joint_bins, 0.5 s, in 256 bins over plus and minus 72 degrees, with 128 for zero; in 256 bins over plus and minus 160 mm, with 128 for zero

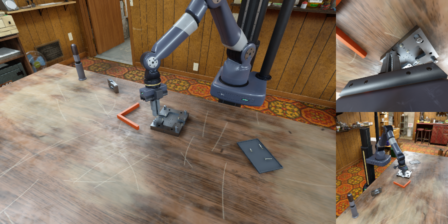R joints 36 50 76 17 54 72, 513 -263 807, 16 17 -97, -89 46 -6, 6. Torso joints 430. Base. Camera 1113 52 1318, -74 -32 -60, -41 91 2

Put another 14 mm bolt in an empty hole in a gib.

128 129 127 128 128 127 0 128 128 128 128
